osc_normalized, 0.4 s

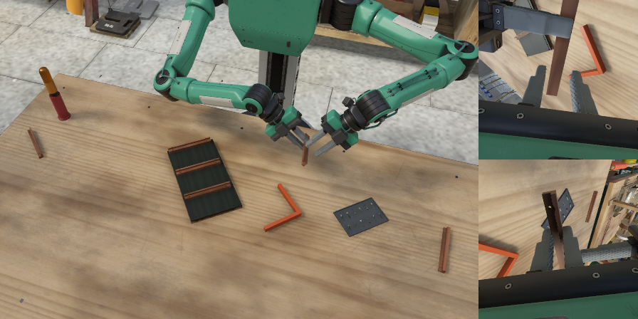R 549 224 170, 8 78 -62, -26 62 74, 13. L 592 258 209, 26 -61 -75, 8 78 -62, 31. Base. Camera 1424 278 1122, -61 -19 -77, -30 95 0

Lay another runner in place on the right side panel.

[0.127, -0.254, -0.022, -0.196, 0.221, -0.186, 1.00, 0.015, 0.099, 0.060, 0.452, 0.195, -0.012, 0.43, 0.000, 0.000, 0.000]
